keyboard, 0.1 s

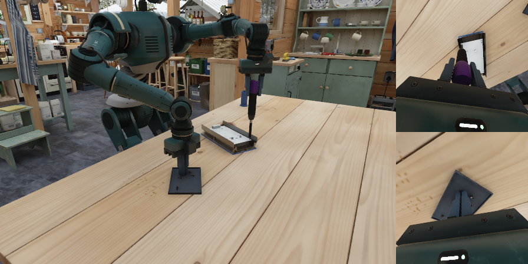R -48 421 740, 0 100 0, 71 0 70, 2. L 206 217 969, 0 100 0, -100 0 -7, 35. Base. Camera 436, 0 36 93, 100 0 0

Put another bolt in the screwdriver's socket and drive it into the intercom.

R> x2 L> x35
